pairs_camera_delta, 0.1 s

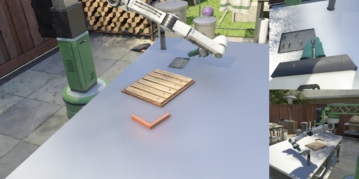R 366 -232 1835, -66 20 72, 53 -57 63, 11. Base. Camera 1559, -10 -86 -50

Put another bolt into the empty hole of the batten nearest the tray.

position x=-18 y=+8 z=+13 rotation rx=+0.0 ry=+0.1 rz=+0.1 | base forward=+0 left=+0 turn_left=+0.0
